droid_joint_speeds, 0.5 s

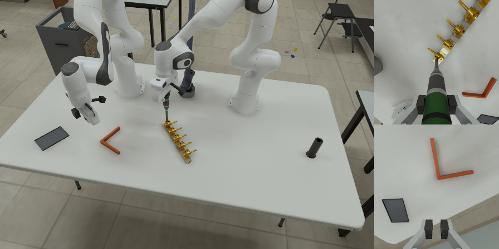R joints 41 -4 -44 146 -5 37 36, 510 -380 191, 0 0 -100, 58 82 0, 12. L joints -3 -3 63 140 5 41 -51, 301 -55 214, 0 -1 -100, 96 -29 0, 31. Camera 1295 226 1075, -69 -12 -72, -19 98 2

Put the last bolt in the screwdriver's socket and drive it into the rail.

[0.00, 0.00, 0.00, 0.00, 0.00, 0.00, 0.00, 0.85, -0.01, 0.09, 0.01, 0.01, -0.12, -0.06, 0.09, 1.00]
